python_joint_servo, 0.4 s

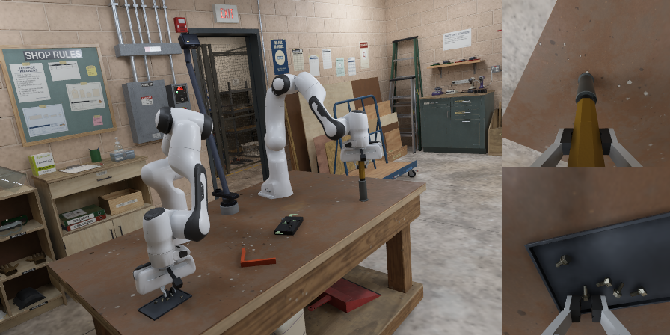R joints 4 37 -34 131 49 26 -63, 462 -661 18, -1 0 -100, -14 -99 0, 11. L joints -51 7 39 136 -7 39 -60, 550 459 182, -1 0 -100, -80 -59 1, 28. Camera 1510 -1163 643, -73 66 -21, 69 72 -13
right.servo_j([0.066, 0.646, -0.599, 2.278, 0.862, 0.460, -1.106])
right.gripper.move(0.011)
left.servo_j([-0.882, 0.121, 0.678, 2.381, -0.125, 0.674, -1.050])
left.gripper.move(0.028)

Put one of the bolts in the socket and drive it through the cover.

right.servo_j([0.070, 0.642, -0.601, 2.282, 0.859, 0.459, -1.103])
right.gripper.move(0.008)
left.gripper.move(0.000)
